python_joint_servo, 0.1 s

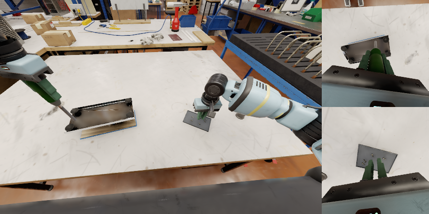R joints 94 46 -73 102 74 -93 56, 507 -241 73, 0 0 -100, 5 100 0, 12. L joints 138 59 -92 105 104 -103 32, 474 327 301, 0 0 -100, 26 97 0, 31. Torso joints 397. Base. Camera 195 -6 537, 65 -5 -76, -8 -100 0
right.servo_j([1.635, 0.797, -1.271, 1.778, 1.288, -1.624, 0.976])
right.gripper.move(0.012)
left.servo_j([2.414, 1.038, -1.607, 1.826, 1.821, -1.793, 0.552])
left.gripper.move(0.031)
torso.move(0.397)
base.move(0.000, 0.000, 0.000)

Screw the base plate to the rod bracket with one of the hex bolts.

right.servo_j([1.617, 0.802, -1.272, 1.736, 1.273, -1.598, 0.966])
left.servo_j([2.415, 1.038, -1.607, 1.825, 1.822, -1.795, 0.552])
left.gripper.move(0.001)
